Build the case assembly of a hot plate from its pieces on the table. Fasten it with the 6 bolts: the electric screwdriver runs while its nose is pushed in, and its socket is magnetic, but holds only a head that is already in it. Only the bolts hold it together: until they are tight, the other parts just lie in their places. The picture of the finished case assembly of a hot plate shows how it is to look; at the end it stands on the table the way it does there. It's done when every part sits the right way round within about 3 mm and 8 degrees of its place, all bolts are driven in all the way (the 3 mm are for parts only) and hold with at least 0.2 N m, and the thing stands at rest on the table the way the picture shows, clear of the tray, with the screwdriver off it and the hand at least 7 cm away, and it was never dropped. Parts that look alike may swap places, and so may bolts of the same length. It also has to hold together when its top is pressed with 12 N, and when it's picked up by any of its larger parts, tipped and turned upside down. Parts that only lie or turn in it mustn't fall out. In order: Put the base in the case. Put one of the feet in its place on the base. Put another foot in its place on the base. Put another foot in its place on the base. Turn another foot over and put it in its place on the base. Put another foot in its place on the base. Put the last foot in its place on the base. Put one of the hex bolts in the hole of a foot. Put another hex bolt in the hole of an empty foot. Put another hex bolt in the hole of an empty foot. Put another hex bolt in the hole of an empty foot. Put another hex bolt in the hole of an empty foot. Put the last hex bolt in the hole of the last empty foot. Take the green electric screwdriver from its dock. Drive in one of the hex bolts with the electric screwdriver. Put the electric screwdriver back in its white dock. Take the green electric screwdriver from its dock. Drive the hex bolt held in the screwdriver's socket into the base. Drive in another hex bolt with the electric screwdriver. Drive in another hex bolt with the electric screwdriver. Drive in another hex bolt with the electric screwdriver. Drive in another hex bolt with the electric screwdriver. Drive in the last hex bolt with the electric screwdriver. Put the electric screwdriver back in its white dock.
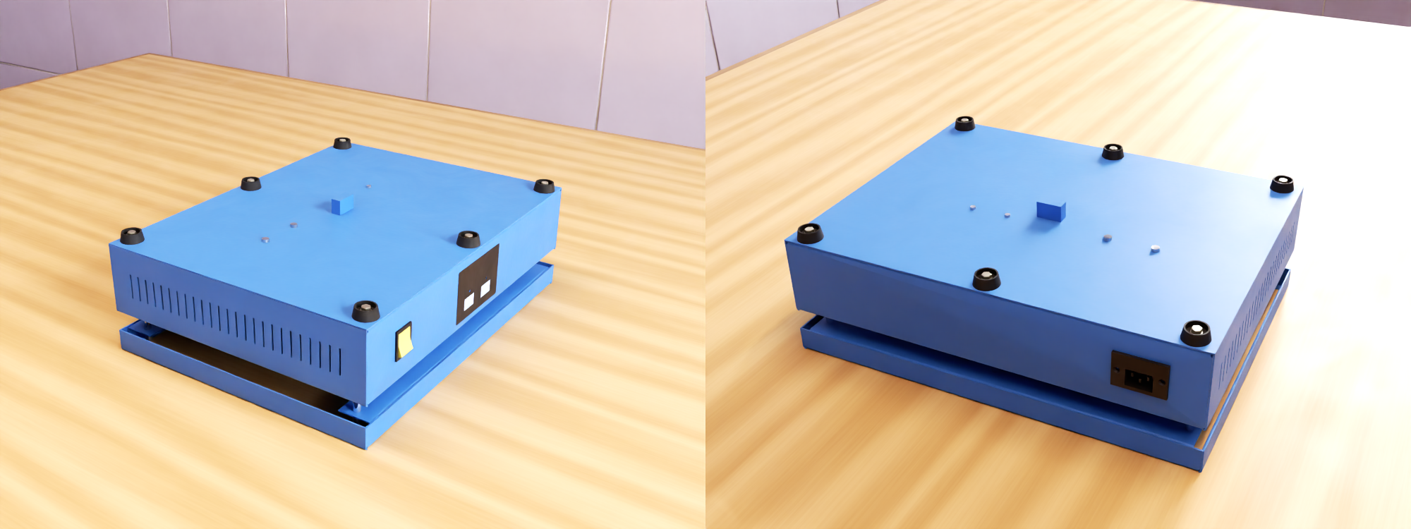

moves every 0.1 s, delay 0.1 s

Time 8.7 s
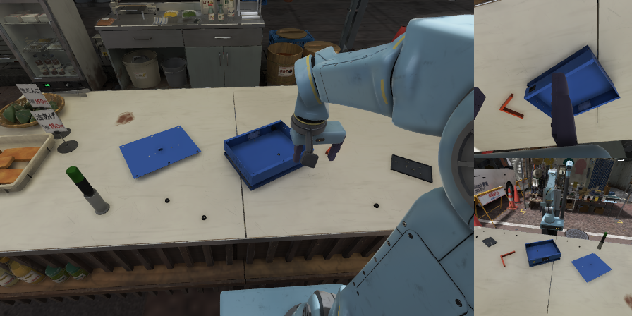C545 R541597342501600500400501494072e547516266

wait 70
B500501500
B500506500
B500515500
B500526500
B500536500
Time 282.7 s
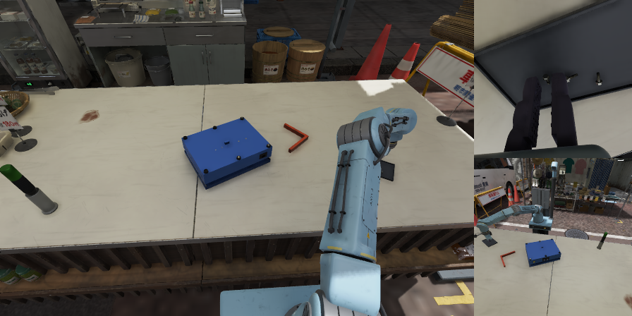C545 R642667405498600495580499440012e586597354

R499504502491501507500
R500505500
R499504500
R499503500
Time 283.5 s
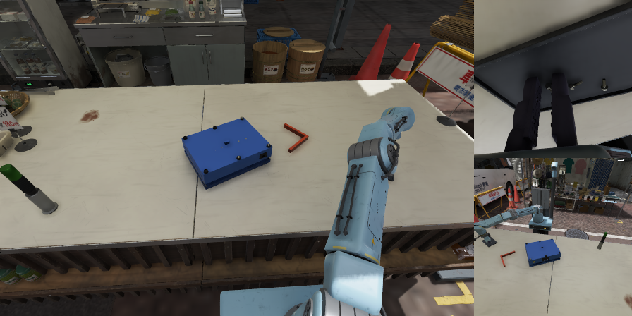C545 R641670406490599486579499439012e594607353

hold
hold
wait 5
R500500500500500500488
hold
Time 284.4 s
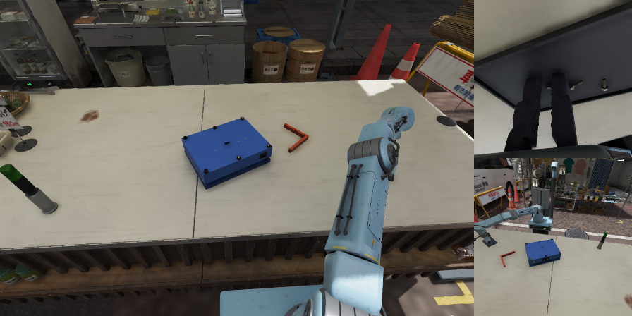C545 R641670406490598486579499439012e594607353

hold
hold
hold
hold
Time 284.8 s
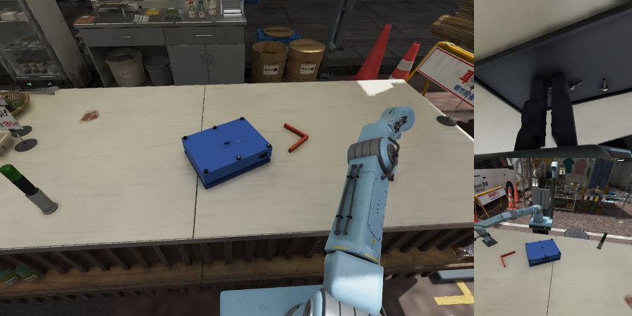C545 R641670406490598486579499439006e594607353

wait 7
R500499500
R500497500
R498493501501499499500
R491488503502496498500
R482484504504492497500
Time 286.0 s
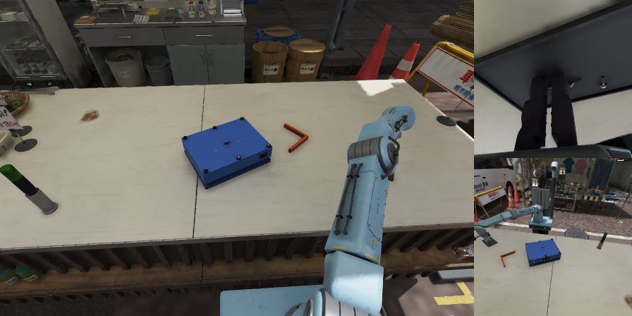C545 R640668406491599486580499440006e590602354

R471482505506488496500
R463481506507485496500
R456480507508483496500
R454480506510482496500
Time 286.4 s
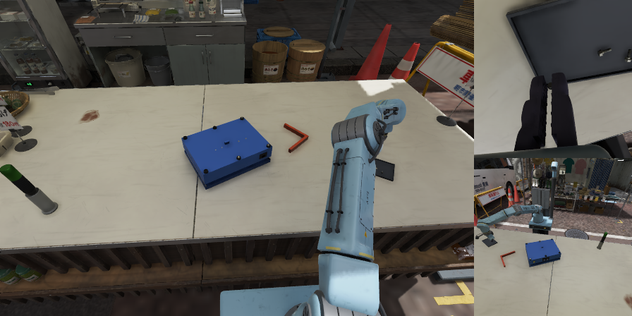C545 R627660409498600495590499456006e571584355

R454480506511481496500
R455480507511480497500
R456480508510480498500
R455481508510481499500
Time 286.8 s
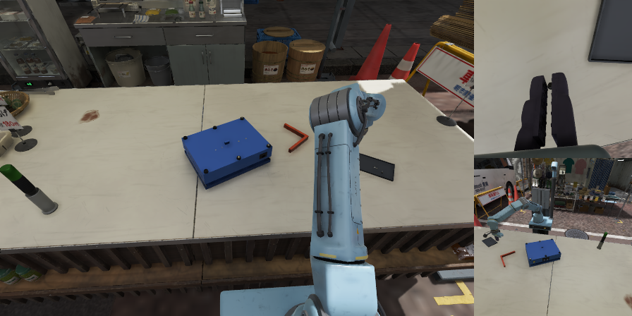C545 R607651412503599511599499484006e555566349

R454481508511481500500
R453480508512481501500
R452482508512481502500
R451486507511480502500
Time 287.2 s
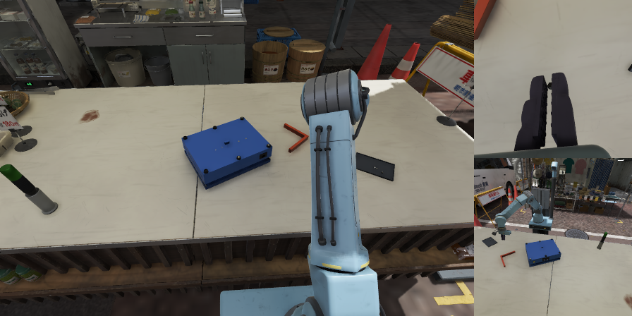C545 R587643415497596528599499513006e549554341

R451491507511479503500
R450495507511480504500
R449499508511479506500
R449501508511479506500
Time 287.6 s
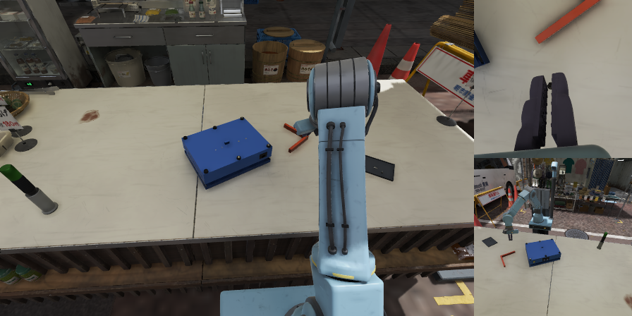C545 R565640419482590540590499543006e550548336

R450501508510479507500
R449501507509479508500
R448500507509478509500
R450499507509479510500
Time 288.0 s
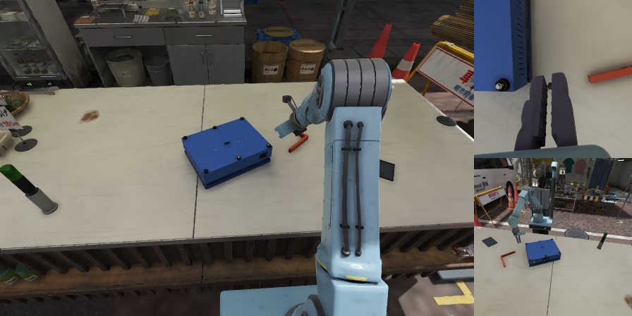C545 R543640422459580543572500569006e554549337

R450499508508479510500
R449500508507479511500
R449500508505479511500
R448501508505479512500
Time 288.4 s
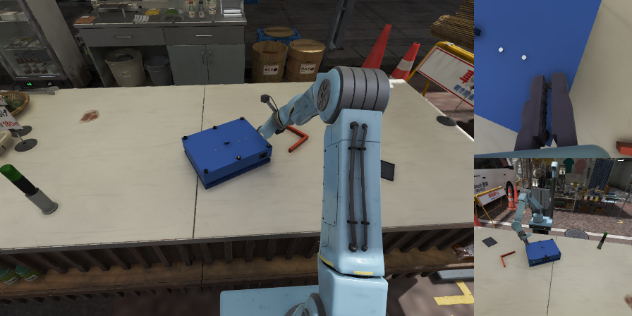C545 R521640425435567535547500588006e556558344

R449501507504478512500
R451500507503479512500
R452498507502480512500
R452497508502480512500
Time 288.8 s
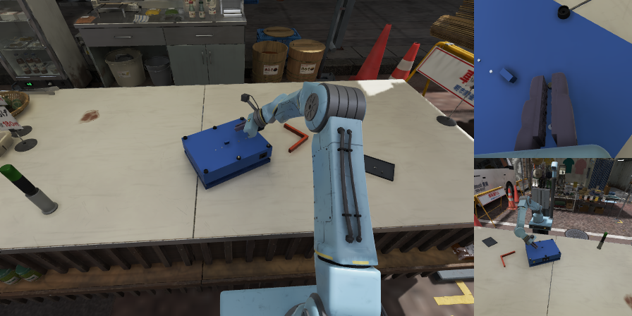C545 R499640428416553514516500599006e553573353

R459499509501484510500
R468504509500489507500
R480506506500494504500
R490506504
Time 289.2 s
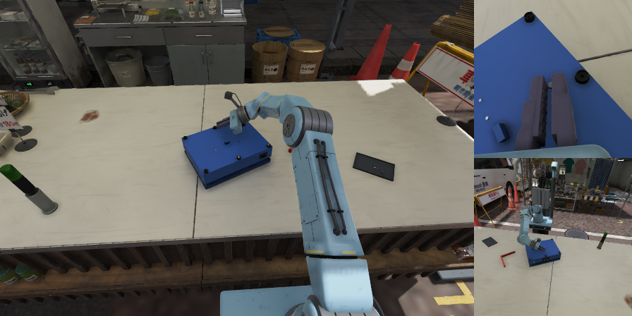C545 R482640432409542495495501600006e545591360

R497503502
R499501501500500500500
hold
R500500500
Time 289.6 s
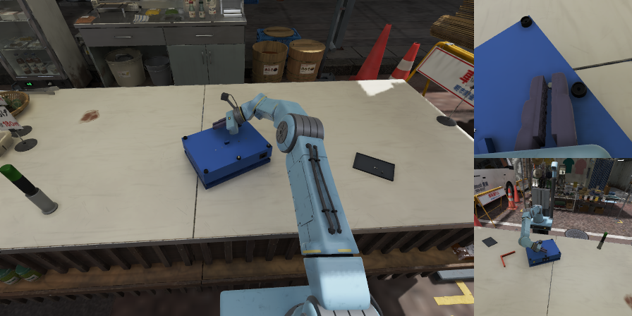C545 R481642433409541495494500600006e545593361

hold
hold
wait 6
R500500503
R500501507
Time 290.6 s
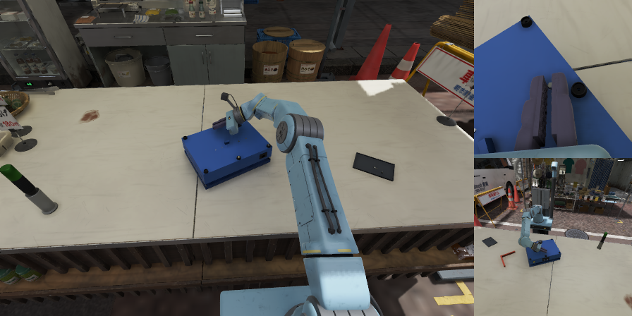C545 R481642433409542495494500600006e544593361

R500502511
R499502512500501500500
R499503511
R500504508
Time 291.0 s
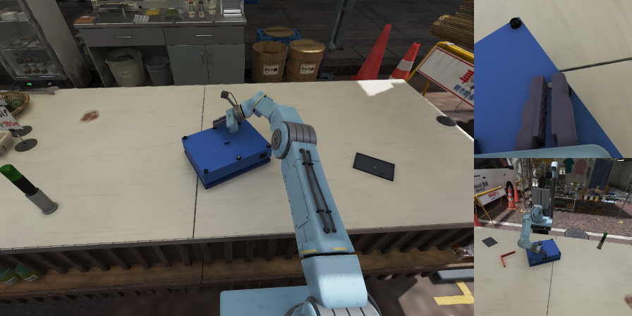C545 R481642438409542495495500600006e542602362

R500504505
R500502502
hold
hold
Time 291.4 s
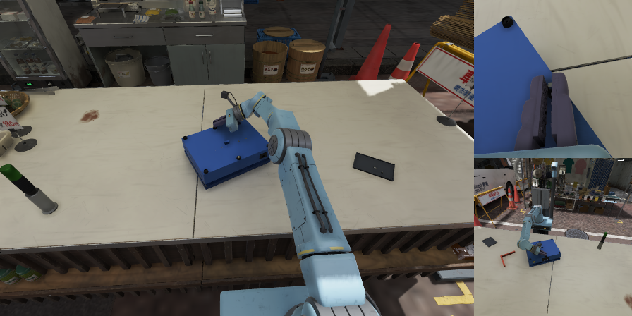C545 R481644439409542495495500600006e541606363

hold
hold
hold
hold
hold
hold
hold
hold
hold
R499500500
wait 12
R500501500
R500503500
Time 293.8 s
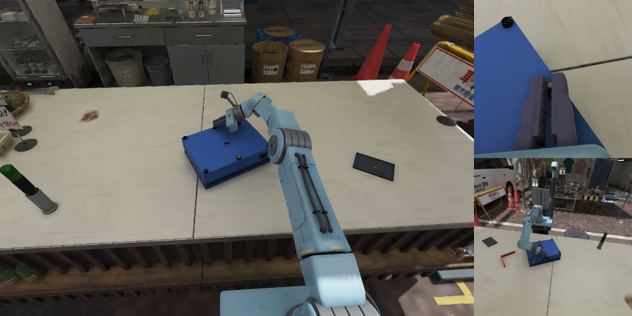C545 R481644439409542495495500600006e541606363

R500504500
R500504500
hold
hold
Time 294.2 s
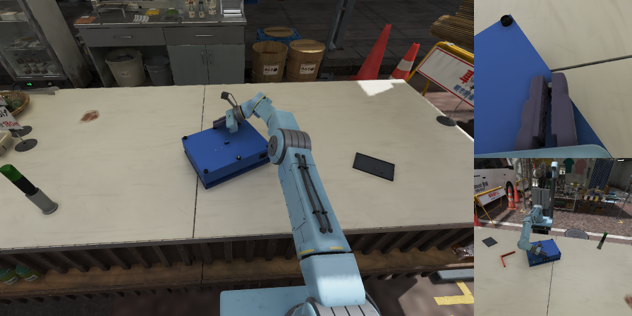C545 R481645439409542495495500600006e541607363

hold
hold
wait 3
R500500500500500500515
R500500500500500500505
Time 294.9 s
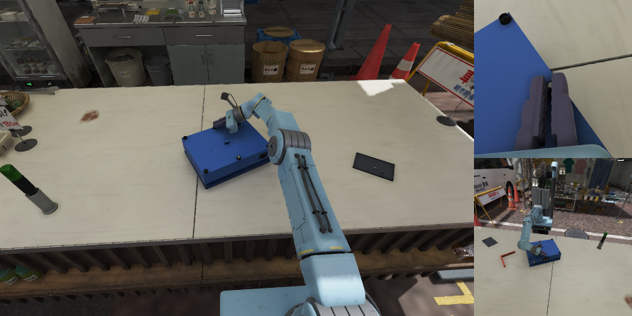C545 R481645439409542495495500600007e541606363

hold
hold
hold
R499500501
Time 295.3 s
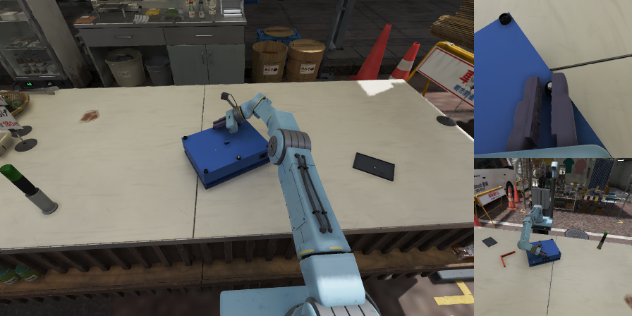C545 R481645439409542495495500600011e541606363

R499499502
R500499502
hold
hold
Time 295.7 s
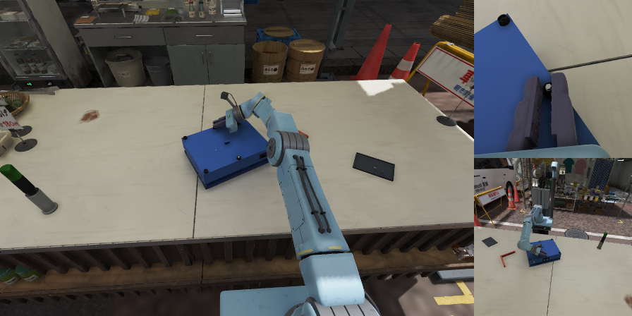C545 R480645440409542495495500600011e540608363

hold
hold
hold
hold
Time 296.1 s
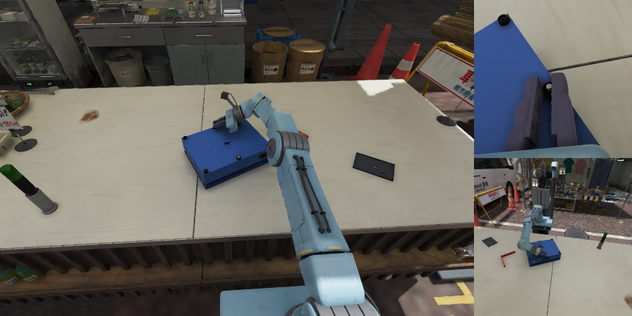C545 R480645440409542495495500600011e540608363

hold
hold
hold
hold
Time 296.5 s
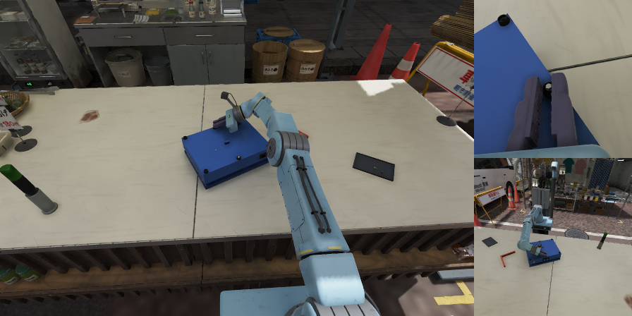C545 R480645440409542495495500600011e540608363

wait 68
R500499500500500500515
R501496501
R506493500
R515492498500501498500
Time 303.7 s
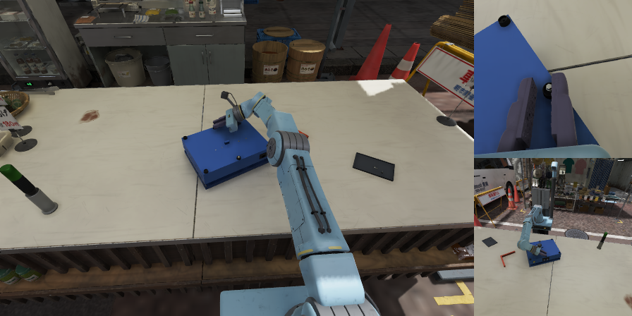C545 R481644440409542495495500600026e541607363

R527491496500503496500
R539493491500504494500
R548496488500504493500
R551499488500504493500
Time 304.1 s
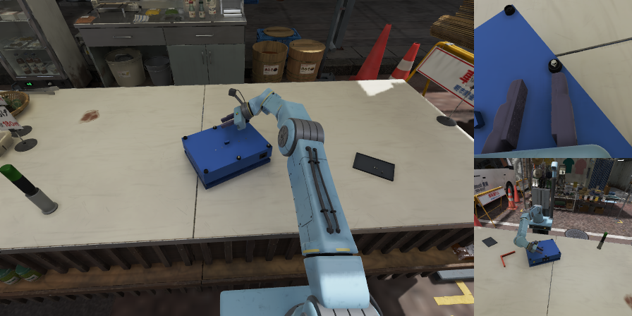C545 R494641437412547500500500600026e552589360

R551501490500504493500
R551501490499504492500
R551500489499504492500
R551499488499504492500
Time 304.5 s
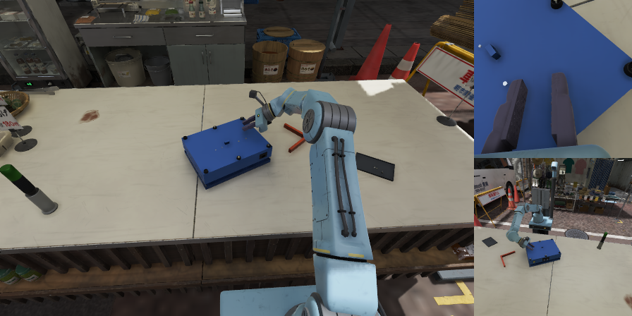C545 R517640432418557505506500600026e562578355

R551499488499504493500
R552500488499504493500
R553500488499504492500
R553499488499504492500
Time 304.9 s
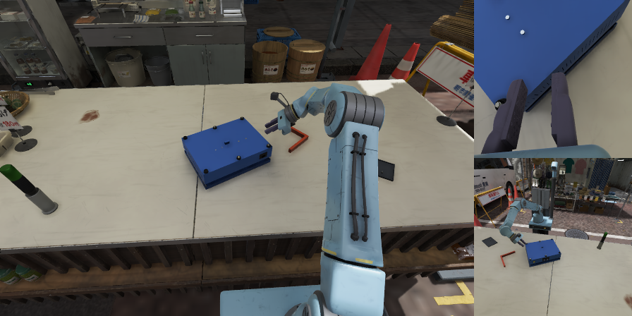C545 R539640427425565509513500599026e571570349

R551499488498504493500
R551500489498505493500
R551500489499505493500
R551500489499504493500
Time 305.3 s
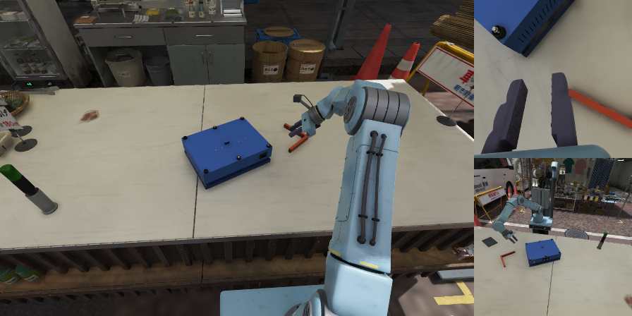C545 R562640422433573513520501598026e578566344

R551503490498504493500
R551507490498504493500
R550511489498505493500
R549514489498505493500
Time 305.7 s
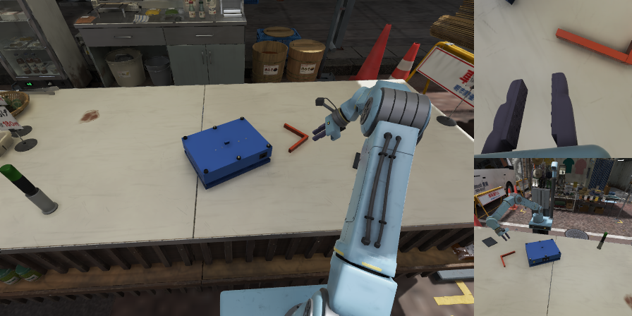C545 R584642417442580515526501597026e585566342

R550516490498504493500
R550516490498504493500
R549516489498504493500
R549516489497504493500
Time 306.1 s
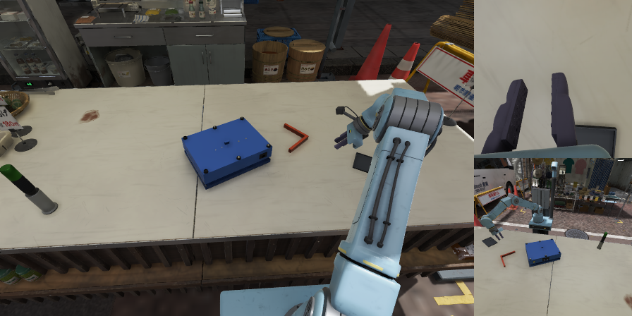C545 R606648412451586516532501595026e593571341

R549517489497504493500
R549515489498505493500
R549514489498505493500
R547514490497504494500
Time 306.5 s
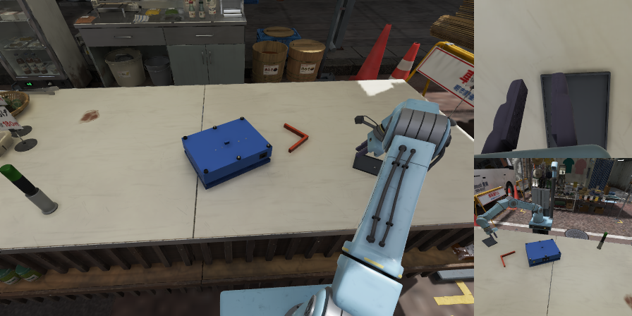C545 R627655407462591515538501592026e601579341

R542515492498503495500
R531516494499503496500
R519516496499502497500
R509513498
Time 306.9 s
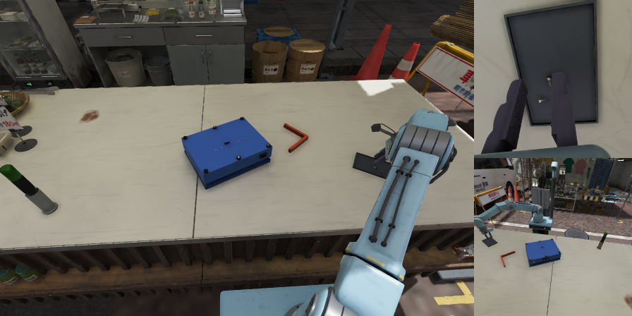C545 R643662404468594514543501590026e607589340

R503508499
R500503500
hold
hold
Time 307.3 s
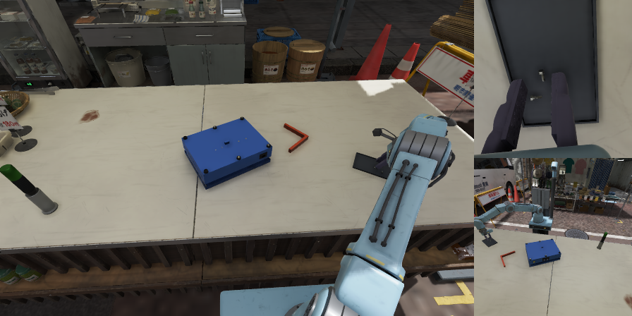C545 R645665404469594514543501590026e608591340

hold
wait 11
R500501500499500498486
R499502500496501492500
R497503500494501488500
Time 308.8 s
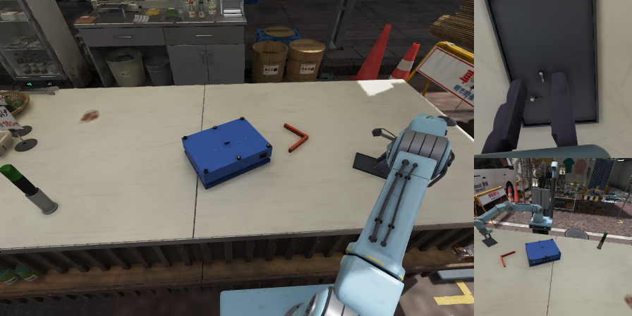C545 R645665404472595513543501590015e605589342

R496503500493501487500
R497504499493502487500
R497503499494502487500
R497503499494502487500
